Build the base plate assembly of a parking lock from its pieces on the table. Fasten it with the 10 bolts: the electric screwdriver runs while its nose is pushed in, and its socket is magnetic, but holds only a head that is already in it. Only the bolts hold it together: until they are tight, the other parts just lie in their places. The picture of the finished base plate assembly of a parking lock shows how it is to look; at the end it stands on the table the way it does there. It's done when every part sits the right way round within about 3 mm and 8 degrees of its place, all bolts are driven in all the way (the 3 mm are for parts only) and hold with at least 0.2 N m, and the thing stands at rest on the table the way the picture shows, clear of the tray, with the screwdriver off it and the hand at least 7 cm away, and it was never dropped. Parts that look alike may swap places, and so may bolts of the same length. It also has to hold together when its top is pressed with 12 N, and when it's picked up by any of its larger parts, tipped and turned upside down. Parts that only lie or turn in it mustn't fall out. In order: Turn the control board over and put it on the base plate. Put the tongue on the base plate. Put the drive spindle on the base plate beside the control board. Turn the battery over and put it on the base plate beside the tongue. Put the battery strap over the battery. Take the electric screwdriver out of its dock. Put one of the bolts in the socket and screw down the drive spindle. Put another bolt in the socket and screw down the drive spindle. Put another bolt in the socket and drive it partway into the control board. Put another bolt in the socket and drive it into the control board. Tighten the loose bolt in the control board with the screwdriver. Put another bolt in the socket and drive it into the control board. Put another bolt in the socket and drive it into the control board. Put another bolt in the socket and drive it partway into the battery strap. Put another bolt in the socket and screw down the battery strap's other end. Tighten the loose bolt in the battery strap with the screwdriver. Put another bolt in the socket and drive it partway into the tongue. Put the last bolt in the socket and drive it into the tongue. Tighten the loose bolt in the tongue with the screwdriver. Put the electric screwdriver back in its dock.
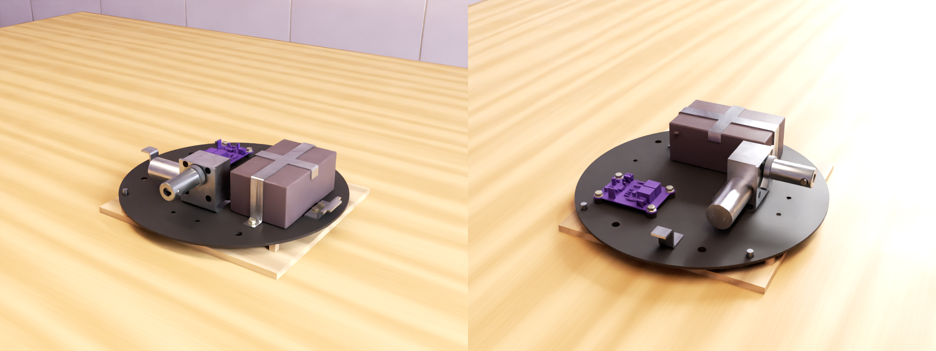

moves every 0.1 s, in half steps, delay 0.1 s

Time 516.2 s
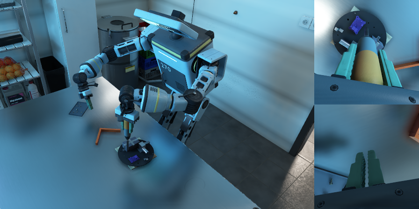C536 R403760581531589466561454435007e426697664 L476717483499600499413499548034e553672492

R433514551516434541500 L500524497
R433510551518432537500 L500510500
R434510552520434533500
R445508544519446526500e494482489 L500498503
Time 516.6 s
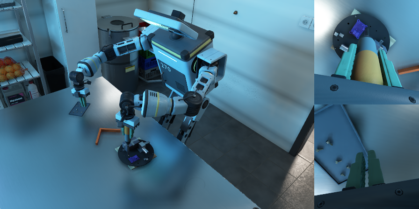C536 R388763592513598487595484472007e425693660 L476724482500600499413500550034e553675492

R463506531513462518500
R479502516508478511500
hold
hold
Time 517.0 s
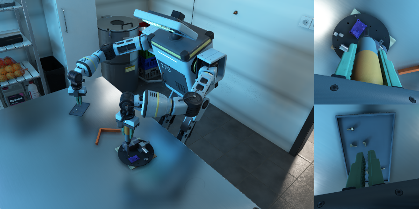C536 R380764599500600500600500501007e424691659 L476724482499600499413500550034e553675492

hold
L500498500
R500500500
hold
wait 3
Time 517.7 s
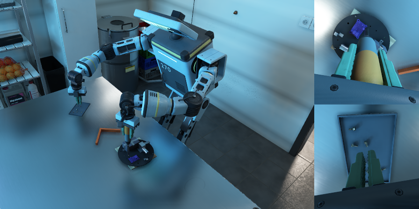C536 R379764599500600500600500501007e424691659 L476724482499600500413500550034e553675492

hold
hold
hold
hold
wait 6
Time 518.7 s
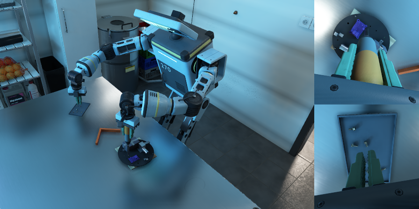C536 R379764599500600500600500501007e424691659 L476724482499600499413500550034e553675492

hold
hold
hold
hold
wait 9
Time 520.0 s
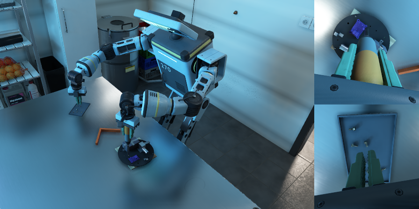C536 R379764599500600500600500501007e424691659 L476724482499600499413500550034e553675492

hold
hold
hold
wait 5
L500502500
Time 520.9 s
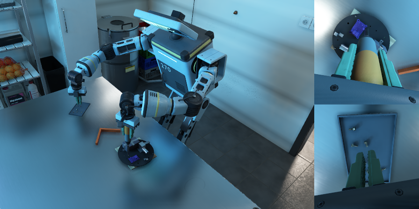C536 R379764599500600500600500501007e424691659 L476724482499600499413500550034e553675492

L503510500
L504518502
L503520500
L501520502
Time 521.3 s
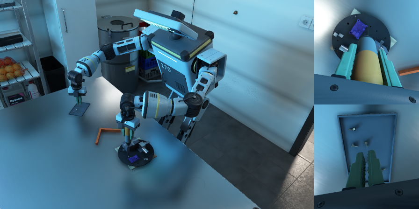C536 R379764599500600500600500501007e424691659 L477726483499600500413500550034e553677492

L501514502
L500508500
hold
hold
